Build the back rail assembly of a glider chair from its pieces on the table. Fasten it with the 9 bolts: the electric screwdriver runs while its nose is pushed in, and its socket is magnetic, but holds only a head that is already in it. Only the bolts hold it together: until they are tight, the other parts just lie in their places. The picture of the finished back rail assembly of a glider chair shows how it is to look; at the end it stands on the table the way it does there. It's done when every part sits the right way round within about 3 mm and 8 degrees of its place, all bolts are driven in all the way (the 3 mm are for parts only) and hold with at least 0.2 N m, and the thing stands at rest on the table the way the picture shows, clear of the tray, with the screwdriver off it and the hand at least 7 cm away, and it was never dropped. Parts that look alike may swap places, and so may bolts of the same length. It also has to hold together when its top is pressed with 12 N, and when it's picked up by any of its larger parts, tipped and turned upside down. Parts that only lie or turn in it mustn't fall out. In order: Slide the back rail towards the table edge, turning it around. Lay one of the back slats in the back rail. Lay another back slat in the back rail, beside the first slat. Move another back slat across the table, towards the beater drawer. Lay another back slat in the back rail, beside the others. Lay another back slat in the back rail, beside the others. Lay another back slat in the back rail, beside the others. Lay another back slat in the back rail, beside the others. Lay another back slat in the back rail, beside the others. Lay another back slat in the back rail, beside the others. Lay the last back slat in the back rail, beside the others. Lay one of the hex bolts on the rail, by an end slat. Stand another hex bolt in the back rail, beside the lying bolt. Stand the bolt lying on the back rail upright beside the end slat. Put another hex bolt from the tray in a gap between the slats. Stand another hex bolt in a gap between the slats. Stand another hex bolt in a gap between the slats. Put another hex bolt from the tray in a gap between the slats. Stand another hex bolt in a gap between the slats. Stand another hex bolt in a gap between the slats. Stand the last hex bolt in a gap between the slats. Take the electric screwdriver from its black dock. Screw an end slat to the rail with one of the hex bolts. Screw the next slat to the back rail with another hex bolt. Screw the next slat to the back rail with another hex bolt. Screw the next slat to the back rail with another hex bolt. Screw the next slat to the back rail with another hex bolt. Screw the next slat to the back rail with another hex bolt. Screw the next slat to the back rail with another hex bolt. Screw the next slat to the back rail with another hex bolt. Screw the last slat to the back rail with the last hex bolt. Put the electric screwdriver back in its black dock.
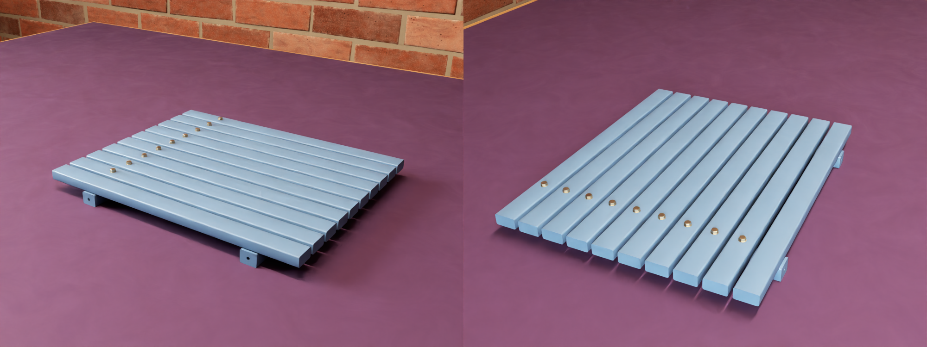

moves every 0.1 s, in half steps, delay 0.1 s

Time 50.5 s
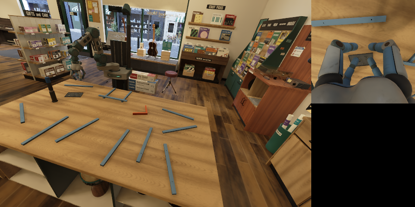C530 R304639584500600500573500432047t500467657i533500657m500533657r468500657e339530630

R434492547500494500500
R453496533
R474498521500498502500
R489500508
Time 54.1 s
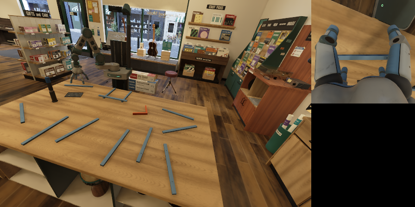C530 R291661614500600500576500435161t500406657i593500658m500594657r406500657e320534635

R497532515
R499526506
R500518502
R500510500
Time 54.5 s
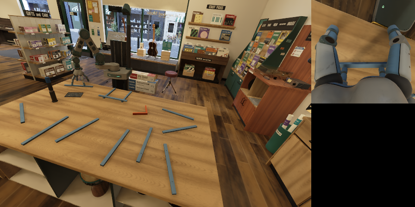C530 R290667616500600500576500435161t500406657i593500658m500594657r406500657e316536633

hold
Rr501500501
R500504500
hold
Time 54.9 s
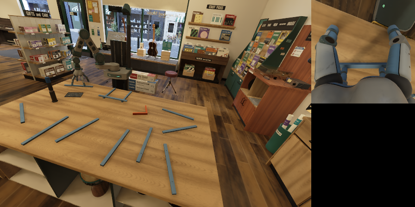C530 R290667616500600499576499435161t500406657i593500658m500594657r406500657e315536633

Rm500498501
hold
Rr502500501
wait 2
R502506500m500497501
R502510491
R504514481
R505518475504498499500m500497502
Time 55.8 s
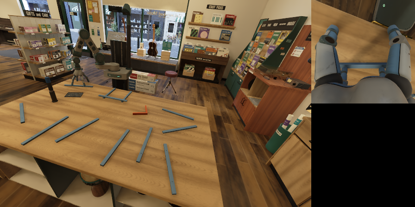C530 R290667616500600499576499435161t500406657i593500658m500594657r406500657e315536633

R503518473r503500501
R503508473
R505494464m500496502
R506484448m500498501
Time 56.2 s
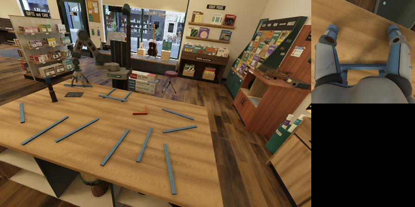C530 R291669610500600500576500435161t500406657i594500658m500592659r408500658e315538627

R506474436m500500499r499500499
R505466432500510500500m500502498
R506466436500526500500
R503476442500534500500m500502499r499500500
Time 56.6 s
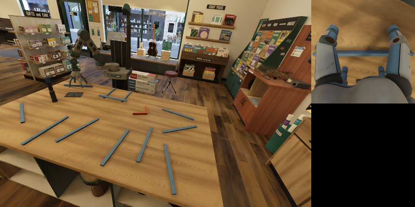C530 R292663597500600500573500431161t500406657i594500658m500592658r407500657e321537622

R503488451500534500500
R502498459500534500500
R503502463500534500500
R504504469500534500500
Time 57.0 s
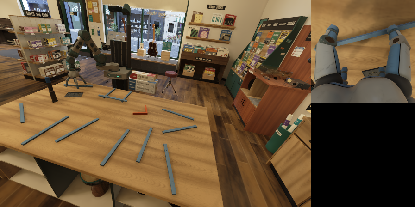C530 R293661587500600501555500417161t500406657i594500658m500593657r406500657e323538618

R505508475500534500500
R503512483498534500500
R502514489498534500500
R501512494500534500500
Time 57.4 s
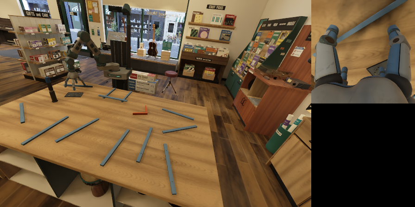C530 R294663582500600500529500404161t500406657i594500658m500593657r406500657e323540612

R499510496500534500500
R499508494500524500500
R500504490
R502500487500502500500
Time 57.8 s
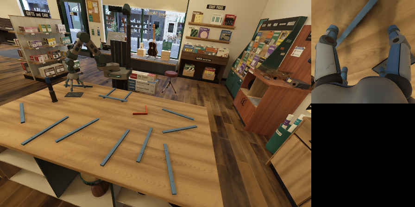C530 R294665580500600500508500400161t500406657i594500658m500593657r406500657e323542610

R501500485
R501500485
R501500485
R501500485
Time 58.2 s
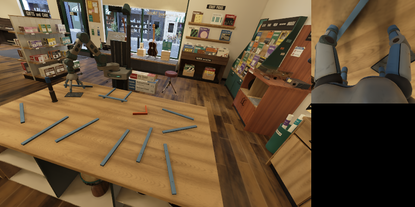C530 R294665577500600500508500400161t500406657i594500658m500593657r406500657e323542608

R501500485
R502496487
R502492489
R501482494
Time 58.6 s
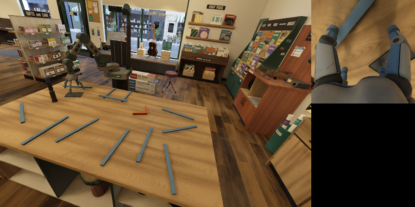C530 R294665575500600500508500400161t500406657i594500658m500593657r406500657e323543607

R502470498t500502500i498500500m500497500r503500500
R498470513500512500500t500512500i488500500m500487500r512500500
R496480533500526500500t500512500r512500500
R495488550500536500500t500511500i489500500m500488500r511500500
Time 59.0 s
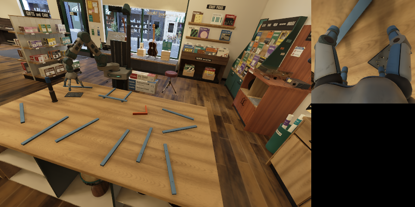C530 R294660575500600500505500400159t500411658i590500658m500589658r411500658e326540610

R494488554500538500500t500511500i490500500m500489500r511500500
R496486554500538500500t500511500i489500500m500488500r511500500
R496486554500538500500t500511500i489500500m500488500r511500500
R496488552502538500500t500511500i490500500m500489500r511500500
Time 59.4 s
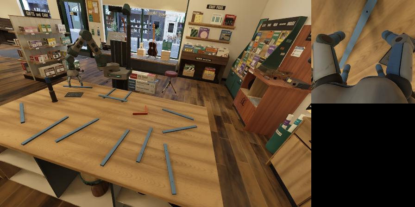C530 R293657587500600499474499403124t500428658i574500658m500572658r427500658e328536619

R497490549502538500500t500511500i490500500m500488500r511500500
R497490545500538500500t500511500i489500500m500488500r511500500
R498488541500538500500t500512500i489500500m500488500r511500500
R497490537502538498500t500512500i489500500m500488500r511500500
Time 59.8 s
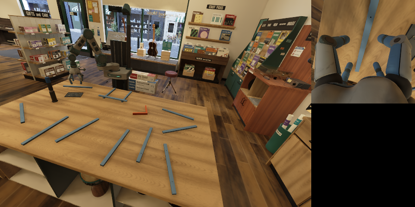C530 R293655596499600500451499413100t500441658i563500658m500559658r438500658e330534624

R498492531502538498500t500512500i489500500m500488500r512500500
R497494525500538500500t500512500i488500500m500488500r512500500
R498494521500538500500t500513500i487500500m500487500r513500500
R501496516500538500500t500512500i487500500m500487500r513500500
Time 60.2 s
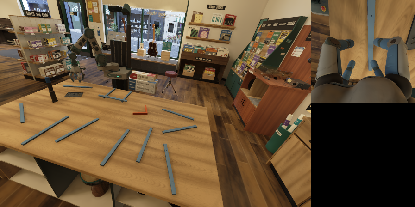C530 R292653604500600500426500433067t500458658i548500658m500543658r454500658e332532628

R500498510500538500500t500506499i487500499m500494499r512500499
R499498506500546500500t500503499i493500499m500495499r507500499
R498498502502556500500i498500499m500498499r502500499
R498500500502562500500t500504499i496500498m500494498r504500498
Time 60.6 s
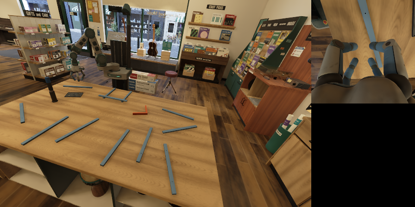C530 R292652606500600500408500461048t500467657i535500657m500534657r466500657e333532628

R500500498500564500500t500507498i491500497m500489497r509500497
R500500500500564500500t500510497i486500495m500485495r514500495
R500500500500564500500t500507498i489500497m500490497
R500500500500564500500t500494502i505500503m500508503r494500503
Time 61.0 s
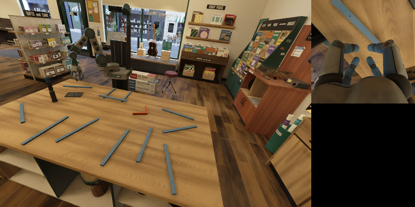C530 R292652606500600500400500501032t500474655i527500655m500524654r474500655e334532627

R500500500500564500500t500491503
R500500500500564500500r490500504
R500500500500564502500
R500500500500546502500
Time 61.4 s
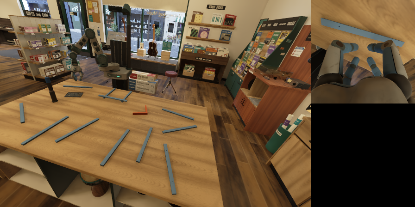C530 R292652606500600500412500548043t500468657i531500657m500531657r469500657e335533625

R500500500500520500500
hold
hold
hold
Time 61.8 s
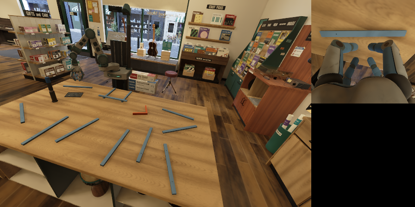C530 R292652606500600500424500565045t500468657i532500657m500532657r468500657e335533625

hold
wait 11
R501506494
R501514484
R502526469
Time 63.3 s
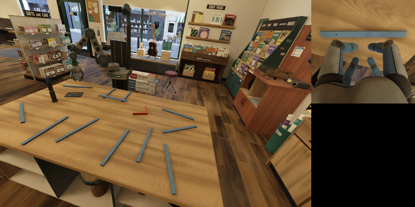C530 R292653605500600500424500565045t500468657i532500657m500532657r468500657e335533624

R502536459
R504542458
R503540465
R504534479
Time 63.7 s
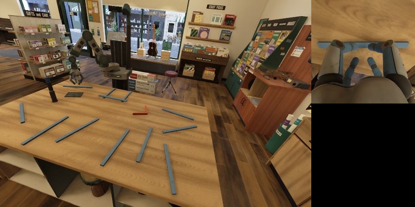C530 R293661597500600500424500565045t500468657i532500657m500532657r468500657e330537618

R502528489
R502520498
R502514500
R500508500
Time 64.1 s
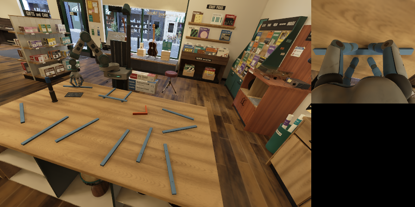C530 R293667595500600500424500565045t500468657i532500657m500532657r468500657e326540614

hold
hold
Rt500504500i495500500m500496500r505500500
Rt500511500i488500500m500489500r512500500
Rt500512500i488500500m500489500r512500500
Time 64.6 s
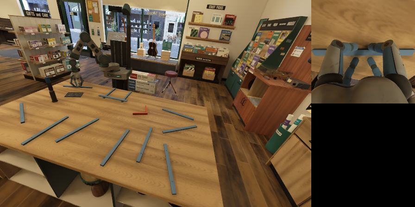C530 R293667595500600500424500565044t500468657i531500657m500531657r468500657e326541614

Rt500512500i488500500m500488500r512500500
Rt500502499i496500499m500497499r503500499
Rt500509496i485500493m500486494r515500493
Rt500516491i475500485m500475486r526500485
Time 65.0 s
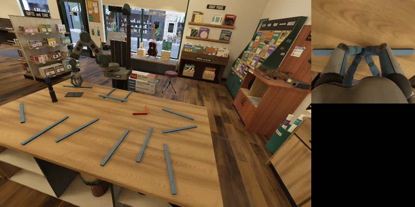C530 R293667595500600500424500565021t500480657i520500658m500520657r480500658e326541614

Rt500520489i469500480m500469481r532500480
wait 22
R500496500
R502488500
R502472500
R504456499500498500500
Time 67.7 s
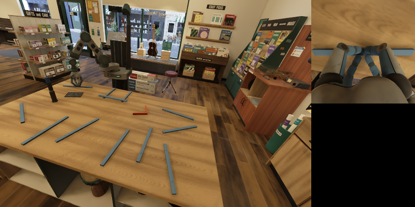C530 R293665595500600500424500565021t500480657i520500658m500520657r480500658e327540614

R511450494500490500500
R525456481500478500500
R543468469500464500500
R561484460502452502500
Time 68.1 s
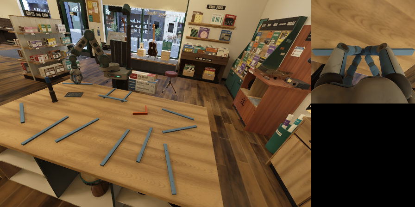C530 R298655591499600499415500552021t500480657i520500658m500520657r480500658e337535617

R572492453502442502500
R578494448500438500500
R580494448500438500500t500520489
R580496448502438500500
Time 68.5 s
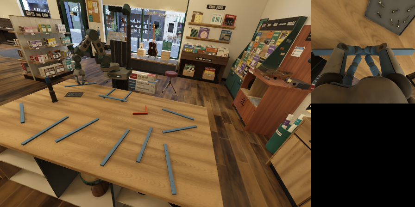C530 R314654580498600500400498510021t500480657i519500658m500520657r480500658e347533614

R584498449502438500500
R587500453502438500500
R589502456500438500500
R590502458500438500500
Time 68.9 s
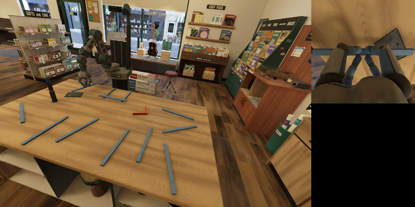C530 R333654570498600500407498464021t500480657i519500658m500520657r480500658e357533609

R590500460502438500500
R590496460502438500500
R590496462502436500500
R591498464500436500500
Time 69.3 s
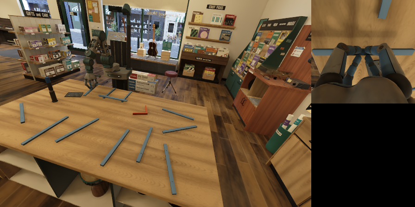C530 R352653562497600501434499425021t500480657i519500658m500520657r480500658e366533606

R593500466500438502500
R593498466502438502500
R594498470502438500500
R593498474502438500500
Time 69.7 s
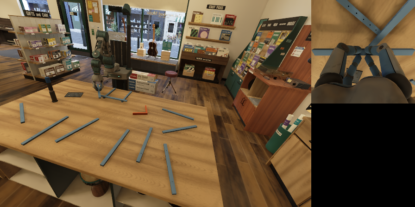C530 R372653554496600501475500403021t500480657i519500658m500520657r480500658e376534602

R594498478502438500500
R598500481504438499500
R599500483502438500500
R597502483502440500500
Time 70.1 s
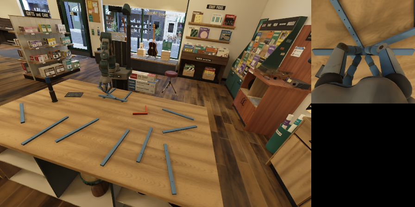C530 R390653550496600501516502401021t500480657i519500658m500520657r480500658e384536599

R584506484502446500500
R565514487502456500500
R543520492502470500500
R522524496500486500500
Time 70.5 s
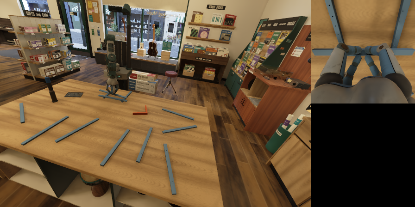C530 R407655547495600502551504414021t500480657i519500658m500520657r480500658e393539596

R507524497
R502516500
R500508500
R498502500500498500500
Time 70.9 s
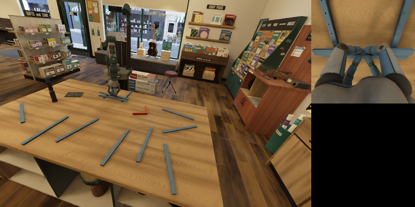C530 R409660547495600501553504416021t500480657i519500658m500520657r480500658e396542592

hold
R500498500500500500500
hold
R500500500
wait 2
